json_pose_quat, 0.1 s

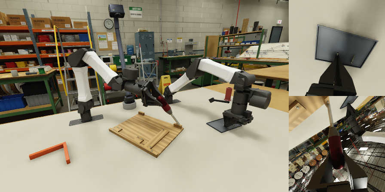R 376 66 921, 78 60 -15, -50 76 41, 35. L 492 375 775, 0 0 -100, -4 100 0, 1. Camera 891 -222 1161, -88 34 -33, 38 93 -5
{"right": {"position": [0.376, 0.066, 0.921], "rotation": [0.558, -0.086, 0.754, 0.336], "gripper": 0.035}, "left": {"position": [0.492, 0.375, 0.775], "rotation": [0.002, -0.020, 1.000, 0.002], "gripper": 0.001}}

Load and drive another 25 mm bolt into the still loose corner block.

{"right": {"position": [0.374, 0.059, 0.917], "rotation": [0.567, -0.075, 0.740, 0.354], "gripper": 0.025}, "left": {"position": [0.493, 0.375, 0.775], "rotation": [0.002, -0.020, 1.000, 0.001], "gripper": 0.000}}
